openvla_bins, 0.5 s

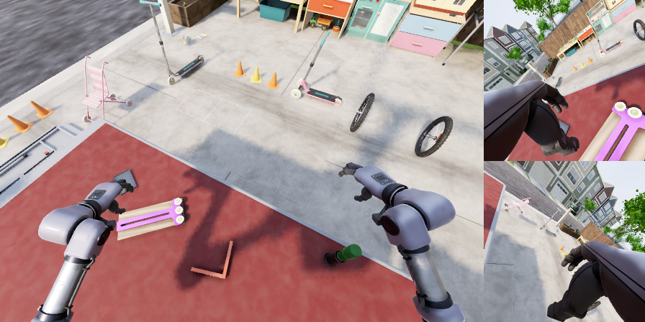R 358 80 658, 0 30 95, -35 -89 28, 72, tips 15 3 124, 24 90 126, 5 90 125, -11 40 66, -27 38 59. L -408 136 699, -3 38 92, -7 92 -38, 55, tips 15 -11 124, 24 -82 125, 5 -82 125, -14 -82 121, -36 -83 109. Base. Head 0 58. Camera 1627, 0 -53 -85

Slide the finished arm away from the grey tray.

128 128 128 128 128 128 191 128 128 128 128 128 128 128 128 128 128 128 128 128 128 128 158 92 100 145 147 169 149 128 128 128 128 128 128 128 128 128 128 128 128 128 128 128 128 128 128 128 128
